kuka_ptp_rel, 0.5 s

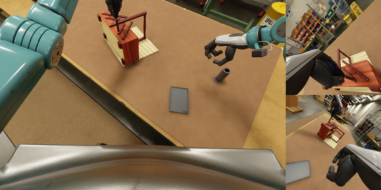R joints 36 48 -17 108 70 -80 -3, 489 -269 970, -8 12 -99, 82 57 0, 5, tips 18 33 107, 18 62 108, 7 43 74. L joints 80 5 -30 46 34 -73 -12, 716 133 1045, 8 7 -99, -88 48 -3, 23, tips 21 -17 124, 24 -57 126, 6 -53 125. Torso joints 317. Base. Camera 127 1 1353, 46 1 -89, 2 -100 0

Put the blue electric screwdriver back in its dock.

R: PTP_REL {A1 0.20, A2 -0.14, A3 -0.14, A4 -0.29, A5 -0.05, A6 -0.05, A7 -0.10}
R: GRIP(4.5)
L: PTP_REL {A1 -1.19, A2 -0.08, A3 -0.09, A4 -0.35, A5 -0.21, A6 1.39, A7 -0.27}
L: GRIP(8.2)
